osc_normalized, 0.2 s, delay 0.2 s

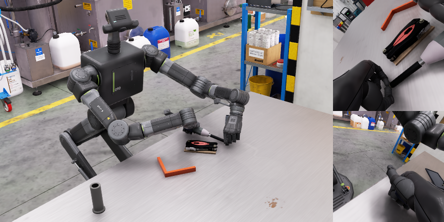R 428 84 -5, -29 1 -96, -39 91 13, 0, tips 55 100 78, 21 41 78, 5 39 78, -11 37 77, -29 50 79. L 647 147 -2, 0 0 -100, -34 94 0, 0, tips 17 -40 106, 19 -54 107, 7 -45 63, -10 -43 56, -22 -41 51. Base. Camera 1614 -1186 973, -64 63 -44, 72 70 -5

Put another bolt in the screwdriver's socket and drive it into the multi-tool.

[-0.016, -0.003, 0.011, 0.000, 0.000, 0.000, 1.00, 0.000, 0.000, 0.000, 0.000, 0.000, 0.000, 0.000, 0.000, 0.000, 0.000, 0.000, 0.000, 0.000, 0.000, 0.000, 0.000, 0.000, 0.000, 0.000, 0.000, 0.000, 0.99, 0.000, 0.000, 0.000, 0.000, 0.000, 0.000, 0.000, 0.000, 0.000, 0.000, 0.000, 0.000, 0.000, 0.000, 0.000, 0.000, 0.000, 0.000]
